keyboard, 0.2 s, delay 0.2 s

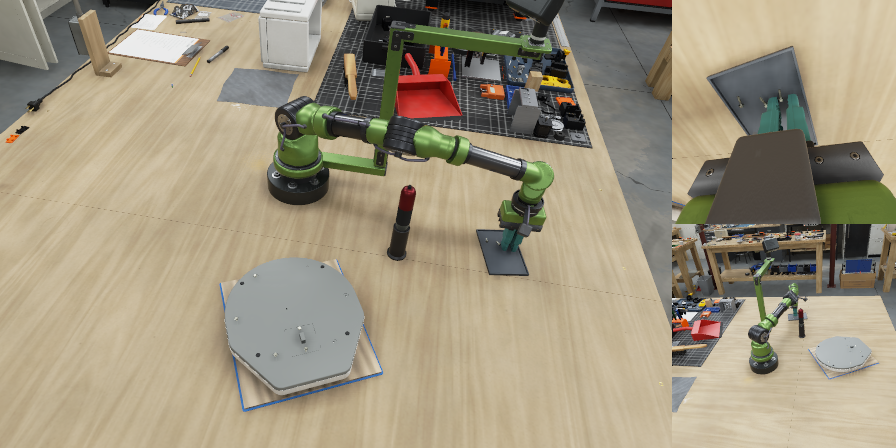R 471 879 837, 0 100 0, 99 0 -12, 12. Camera 896, 3 70 71, 100 -5 0

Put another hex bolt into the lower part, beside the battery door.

> x12
